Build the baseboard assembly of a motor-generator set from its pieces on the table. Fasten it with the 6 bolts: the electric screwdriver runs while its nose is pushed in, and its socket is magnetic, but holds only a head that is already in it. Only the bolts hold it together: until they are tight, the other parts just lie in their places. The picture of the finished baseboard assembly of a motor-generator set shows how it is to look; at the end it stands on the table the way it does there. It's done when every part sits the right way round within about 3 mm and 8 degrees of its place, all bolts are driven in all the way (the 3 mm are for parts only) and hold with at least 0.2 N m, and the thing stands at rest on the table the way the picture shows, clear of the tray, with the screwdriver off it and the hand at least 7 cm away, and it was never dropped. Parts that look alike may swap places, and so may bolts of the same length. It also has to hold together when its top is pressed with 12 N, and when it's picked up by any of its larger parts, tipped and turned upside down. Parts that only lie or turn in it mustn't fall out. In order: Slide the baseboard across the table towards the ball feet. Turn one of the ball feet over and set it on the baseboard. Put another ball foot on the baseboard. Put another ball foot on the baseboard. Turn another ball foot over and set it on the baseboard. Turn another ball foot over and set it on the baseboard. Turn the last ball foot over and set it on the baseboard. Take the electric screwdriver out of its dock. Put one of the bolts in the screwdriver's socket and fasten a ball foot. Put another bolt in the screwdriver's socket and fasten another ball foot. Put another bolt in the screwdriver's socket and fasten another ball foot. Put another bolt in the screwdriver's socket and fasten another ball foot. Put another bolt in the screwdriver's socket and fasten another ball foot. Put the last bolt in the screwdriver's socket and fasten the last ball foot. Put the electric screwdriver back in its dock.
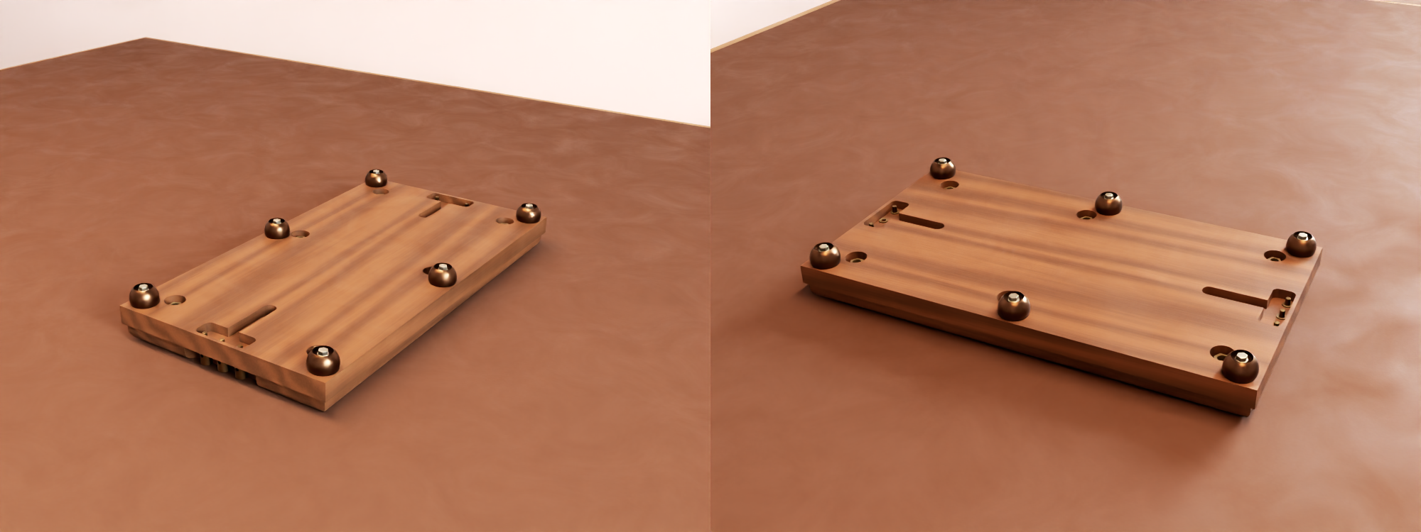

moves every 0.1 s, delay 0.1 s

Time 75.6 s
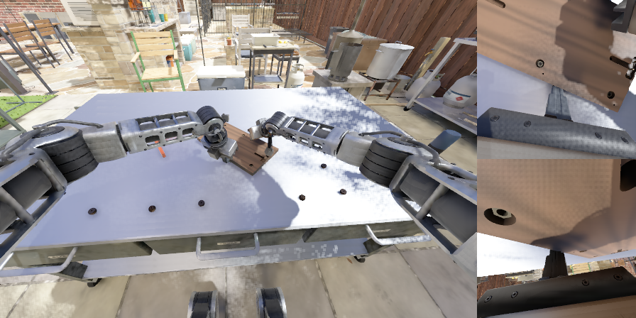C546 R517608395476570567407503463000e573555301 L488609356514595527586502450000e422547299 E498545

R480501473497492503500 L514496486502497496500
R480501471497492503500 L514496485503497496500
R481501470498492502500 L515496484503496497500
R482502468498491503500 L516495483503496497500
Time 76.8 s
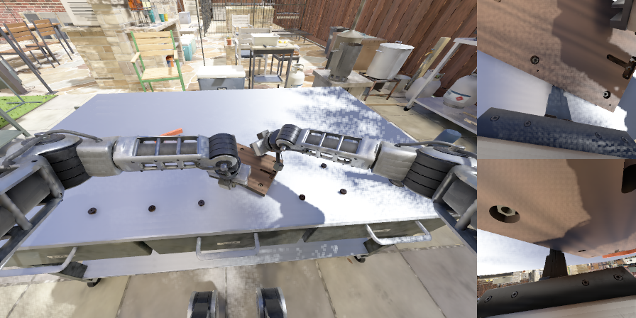C546 R513607371461570560418503443000e590555293 L495609326507595530596502470000e420550298 E498545

R485504468497492503500 L510494490504496497500
R486504470496492502500 L509494492504496497500
R488504472496493502500 L508494494504496497500
R489505474496494502500 L508494496504496498500
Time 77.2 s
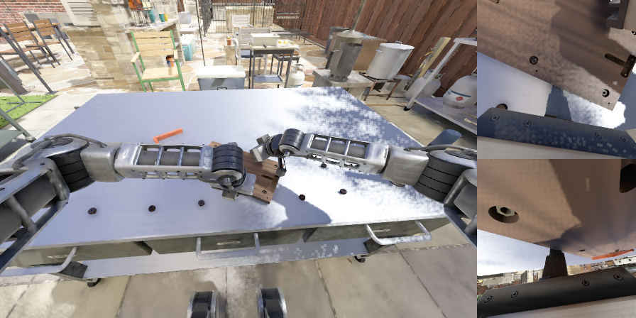C546 R512607365457570557422503437000e593555291 L497609318506595530597501476000e422552298 E498545

R490505475496495501500 L507495499504497498500
hold
L504496507504499498500
R492505487497496502500 L502496505
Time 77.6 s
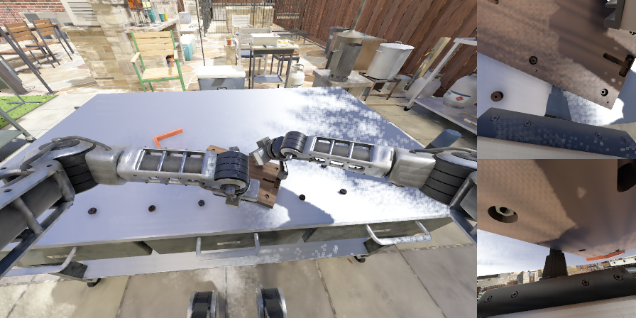C546 R512607362455570556424503435000e594555291 L499608315505595530598501479000e424553298 E498545

R494504491 L501496502
R496504496 L499497499
R498504501 L498498495
R499504503498499500500 L497499493
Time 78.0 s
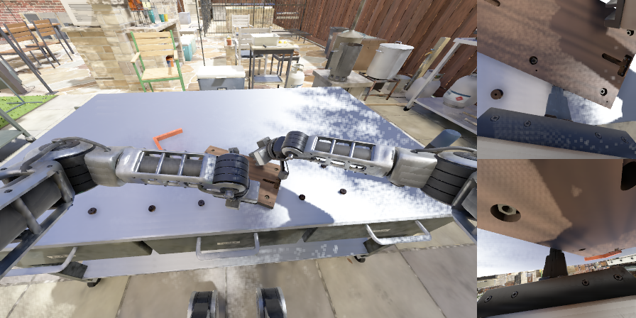C545 R511607362453570554425501433000e594554291 L498608314506594533598501480000e422553298 E498545

R500503505 L497500494
R500499505 L498496495
R500492505 L498492496
R500486503 L499486497e499490503
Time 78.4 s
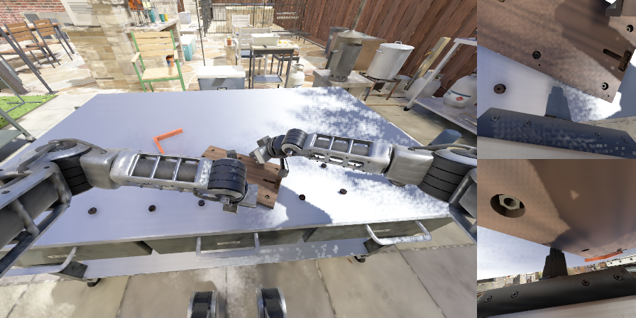C546 R511607364453571553426500433000e594553292 L497606311507594534598500480000e421553298 E498545

R500482502 L500481498
R500482500e502488502 L501480500
R500483500 L501483501
R500490500 L500489501
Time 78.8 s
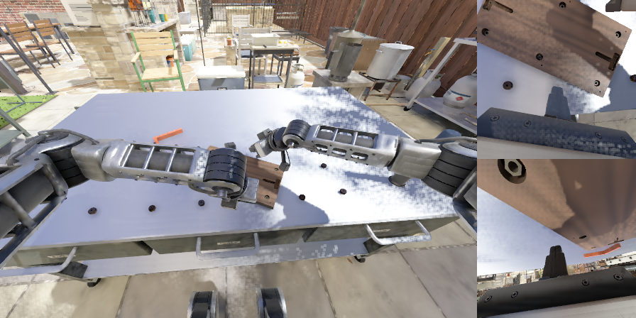C546 R511600364453570553426500433000e594549293 L497599311507594534598500480000e422548299 E498545

hold
L500500500
hold
hold
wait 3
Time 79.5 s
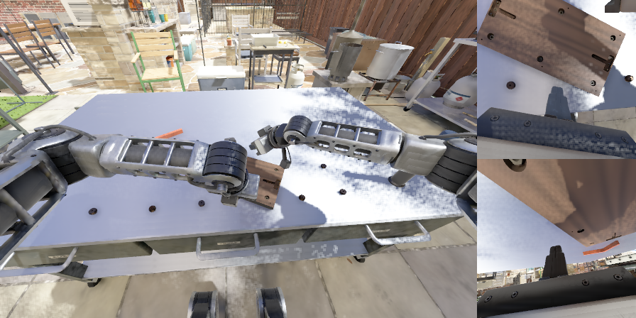C546 R511599364453570553426500433000e595549293 L497597311507594534598500480000e422548299 E498545

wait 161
L500499500
L499495500
L497490500501502499514
L488488501503509497509
L478489502505516495512
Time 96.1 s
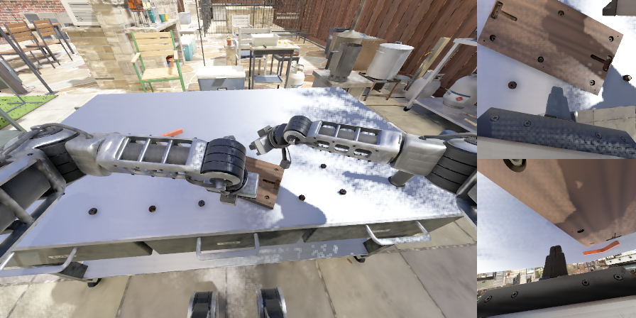C546 R511599364453570553426500433000e594549293 L496595311509593535597499476014e417546298 E498545

L469497504508521493500
L464506505511525492519
L463511505513526493500
L465513504514524493504
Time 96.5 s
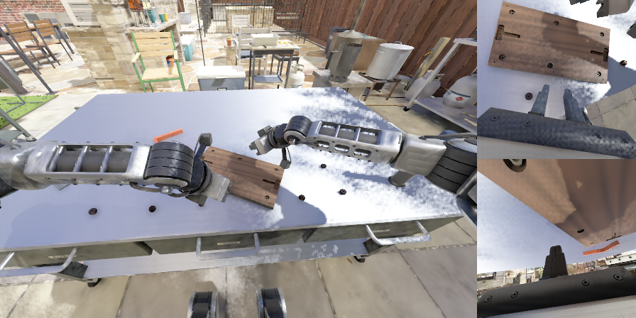C546 R511599364453570553426500433000e595549293 L484594313528588539586495450028e397545287 E498545

L473518502511519495500
L482523500508513497500
L491520501505506498500
L495514500
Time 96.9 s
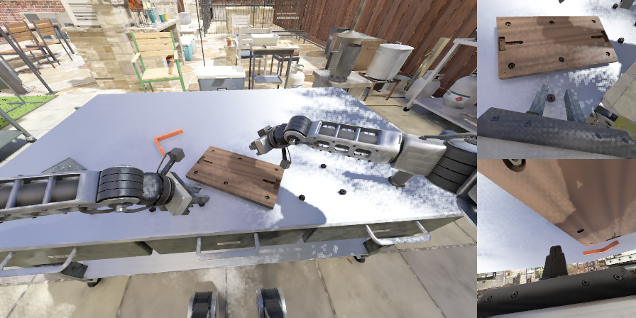C546 R511599364453570553426500433000e595549293 L472603313547577543567500426032e379547265 E498545

L498507500500500500500
hold
hold
hold
hold
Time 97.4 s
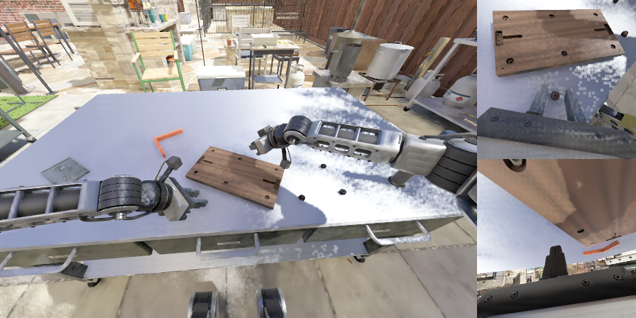C546 R511599364453570553426500433000e595549293 L471606314547577543567500425032e379547265 E498545

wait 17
L500501500
L500503501
L501506501
L501509500
L500510500
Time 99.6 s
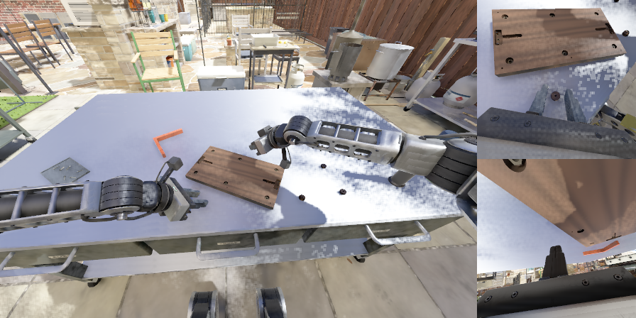C545 R511599364453570553426500433000e595549293 L471607314547577543567500425032e379548265 E498545

L500508500
L500504500
hold
L500501500
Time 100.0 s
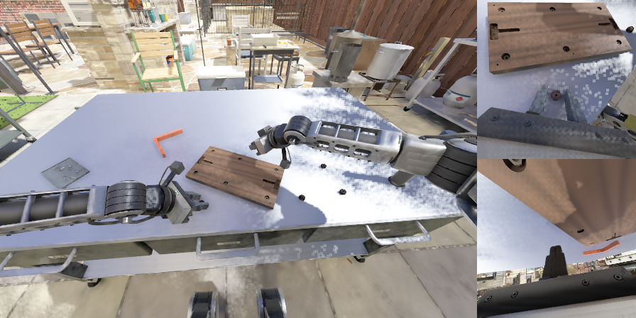C546 R511599364453570553426500433000e595549293 L471610314547577543567500425032e380550265 E498545

L500500500500500500496
hold
L500500500500500500496
hold
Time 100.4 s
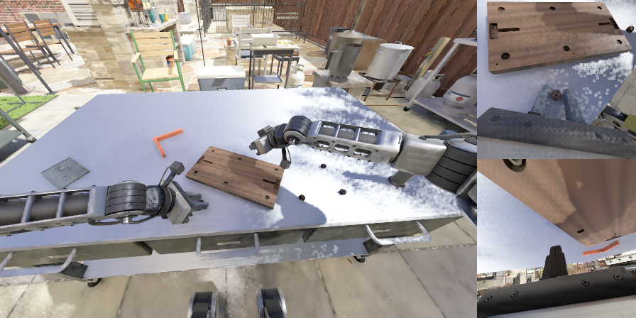C545 R511599364453570553426500433000e595549293 L471610314547577543567500425024e380550265 E498545

L500500500500500500496
hold
L500500500500500500496
hold
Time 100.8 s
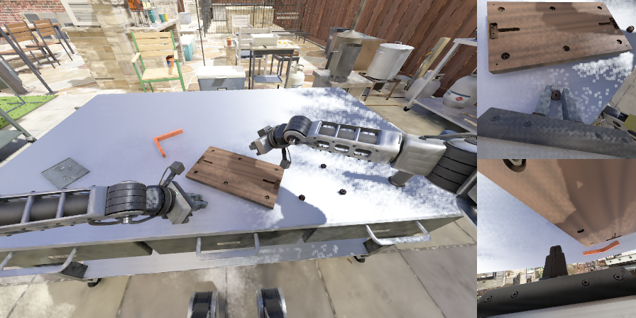C546 R511599364453570553426500433000e595549293 L471610314547577543567500425019e380550265 E498545

L500500500500500500496
hold
L500500500500500500496
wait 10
L500497500
L500492501e499493503
L501483501499500499500
L501473501498499497500
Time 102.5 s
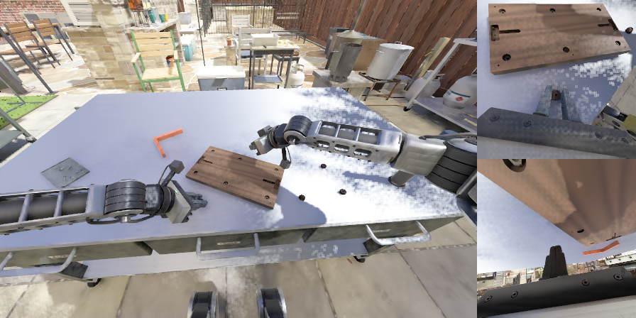C545 R511598364453570553426500433000e595549293 L471607314548577543567500425019e379547266 E498545

R500499500 L502471503494494492500
L504476507488488485500
L506481510483485481500
L506484510481485480500
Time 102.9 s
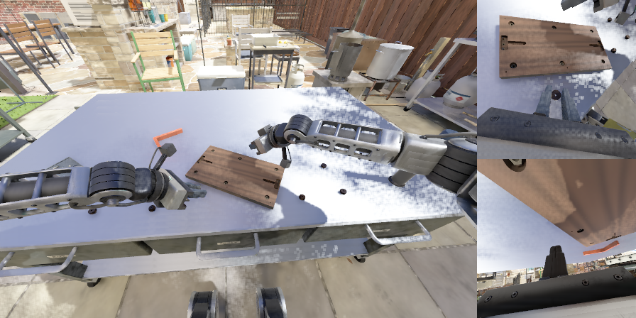C545 R511598364453570553426500433000e595549293 L472597315553575540573484433019e378544265 E498545

L505485510481485480500
L505486511480486481500
L506487510478487483500e502497505
L507487509476488484500
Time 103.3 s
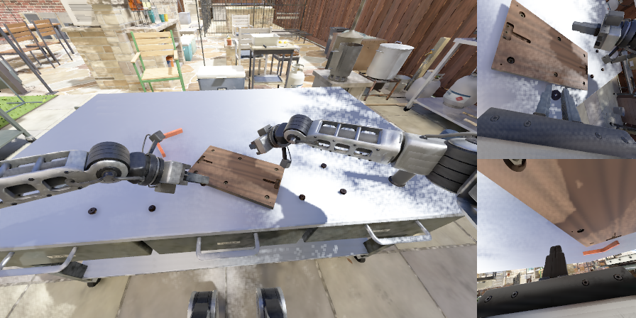C545 R511598364453570553426500433000e595549293 L475590321568567531573441465019e378542265 E498545

R500497500 L507488508475488484500
R500492499499500500514 L507489508475489484500
R498484496498502504507 L506489509475489485500
R494475492495505509504 L505489509474489486500
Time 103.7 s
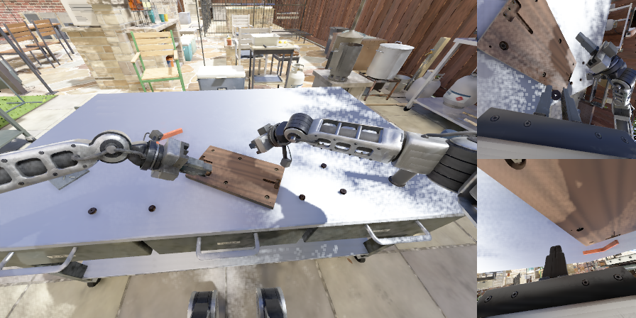C546 R511596364452571552425499433014e596548293 L478584324579559520559419505019e380544268 E498545

R491469486491508514500 L505489509473490486500
R488466480487511520511 L505489509473491486500
R487468476484512523500e511497492 L505489510474491487500
R487469476483511523507 L505490510473491487500
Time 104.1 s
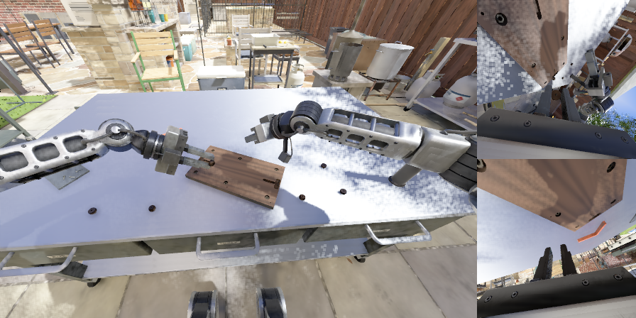C546 R507584358444566550421475444017e598547291 L480580328587549511541419542019e382546271 E498545

R487470476482510522500 L505490509472492487500
R488473477481510522506 L506491508472493488500
R486475477481509522500 L505491509471495490500
R483477477480509521503 L505491510471497490500
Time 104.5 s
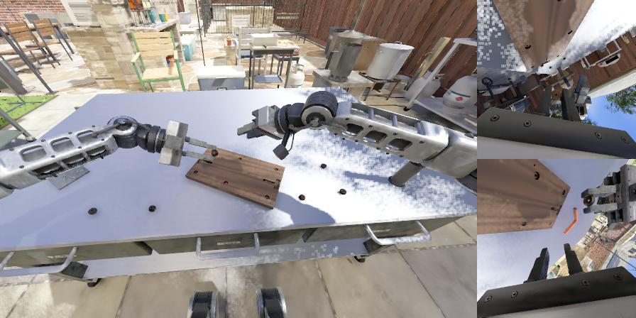C546 R502571348430557544429437469030e602547287 L482576332594535504519439577019e386550274 E498545

R480485480482507517500 L504491510471498491500
R477494485486504513500 L503492509471499493500
R479500492492502508500 L502493508477499494500
R485504497497501503500e491504506 L502495505485500496500
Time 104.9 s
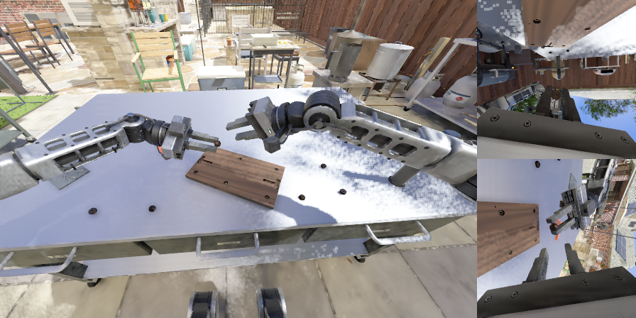C545 R493564339421548538447415496033e601551287 L484572336597522495510477597019e391551280 E498545

R492504500 L501497502491500498500
L501499501
hold
L500500500
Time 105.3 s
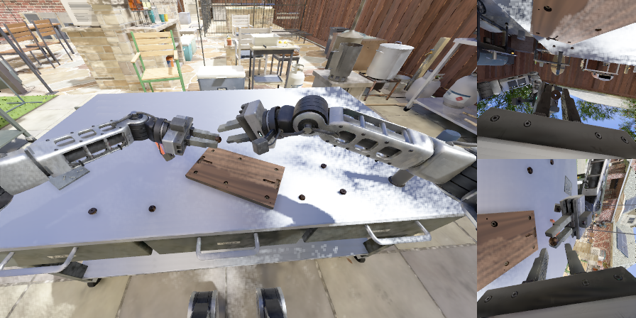C546 R489565338420547537449414499033e598552289 L485571338598517492509493599019e393552281 E498545

hold
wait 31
R498502500
R496504501
R494506502
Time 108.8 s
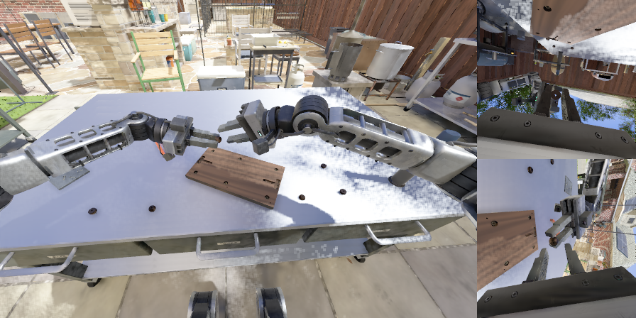C545 R488566339420547537449414498033e597552290 L485571338598518492509492599019e393551281 E498545

R493507502
R492507501
R492506501
R494504501
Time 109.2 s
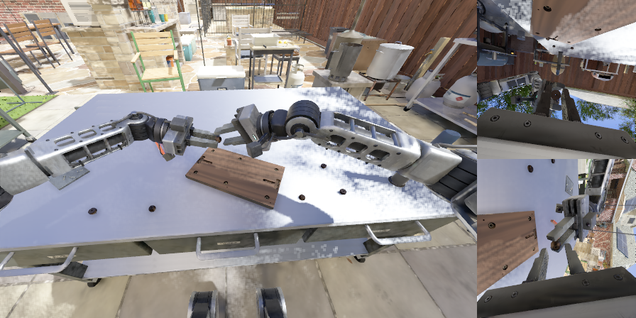C546 R485569339420547537449414498033e594554291 L485571338598518492509492599019e393551281 E498545

hold
hold
R500500500500500500496
hold
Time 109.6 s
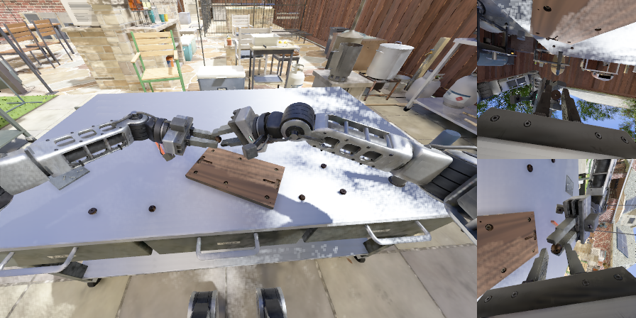C545 R484569340420547537449414498033e594555291 L485571338598518492509492599019e393551281 E498545

R500500500500500500496
hold
R500500499500500500496
hold
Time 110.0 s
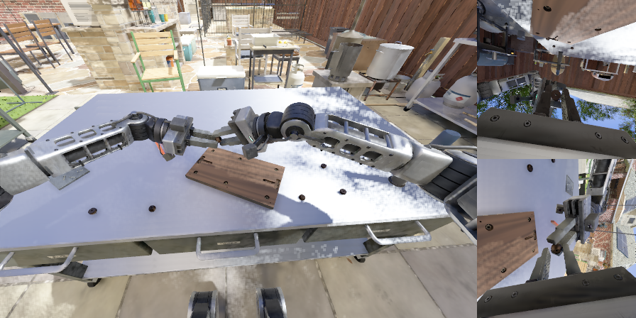C546 R484569340420547537449414498025e594555291 L485571338598518492509492599019e393551281 E498545

R500501500500500500496
hold
R500501500500500500496
hold
R500501500500500500496
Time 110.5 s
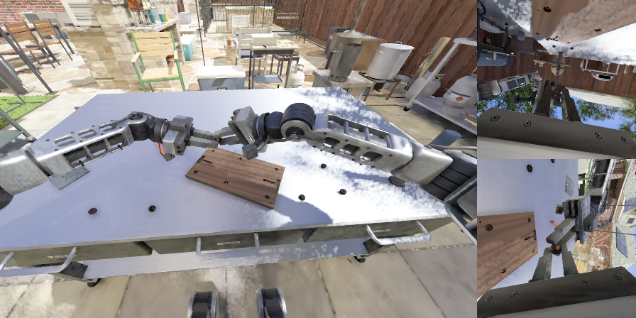C546 R484569340420546537450414498019e594555291 L485571338598518492509492599019e393551281 E498545

hold
hold
R500501500500500499505
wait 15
L500499500500500500514
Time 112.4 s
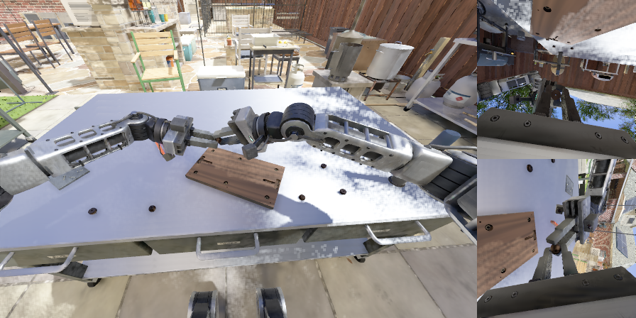C546 R484569340420546538449414498019e594555291 L485571338598518492509492599019e393551281 E498545

hold
L500500500
hold
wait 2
R500499500
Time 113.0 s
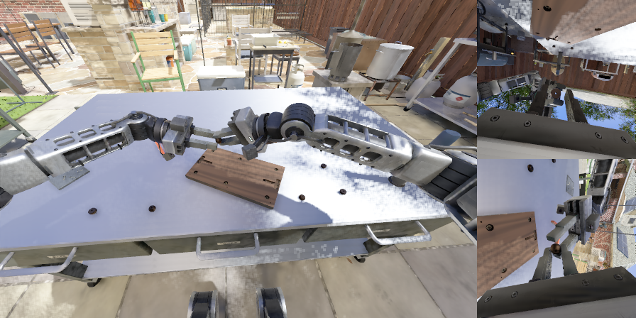C546 R484569340420547537449414498019e594555291 L485571338598518492509492599033e393551281 E498545

hold
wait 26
R502500501 L498501500
R507499501499501499500 L494503501
R512502504496503494500 L487507500500500502500
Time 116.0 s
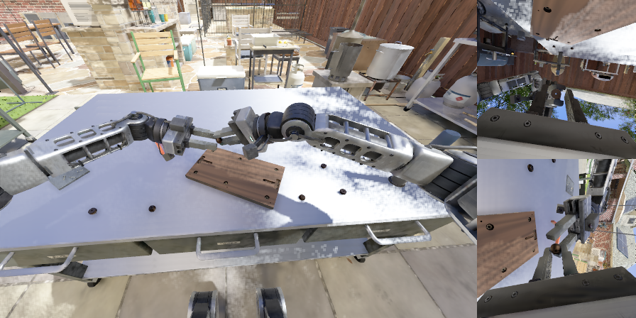C546 R485569340420547538449414498019e594555291 L484571338598518492509492599033e393551281 E498545

R516512511491507485500 L479512496502500508500
R518521518487511477500e484478518 L473515492505500515500
R518526521486514473500 L471515488507500522500
R519527522486515472500 L471513484508500528500
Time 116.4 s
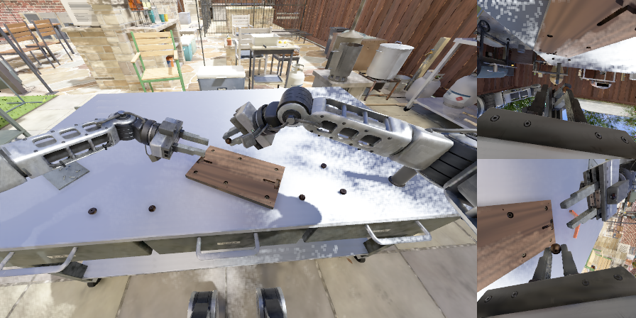C546 R493577347445575537427435522019e589546297 L473577335592539494511488599033e386545276 E498545

R519528521487516473500 L472512482508501530500
R519529520488516473500 L473513482507502531500
R519530520489516472500 L472514481506502531500e492472491
R518529517491515474500 L471515481506502531500
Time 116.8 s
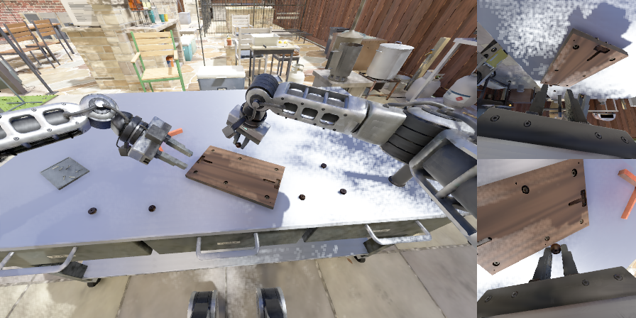C546 R500589355483594529417470547019e576542304 L462582328569572499519484597033e381536272 E498545

R514529513494512478500 L470518482506503531500
R510529509496508484500 L470520483506504531500
R504522505498504492500 L470519483505504530500
R501514502 L469519481504504530500
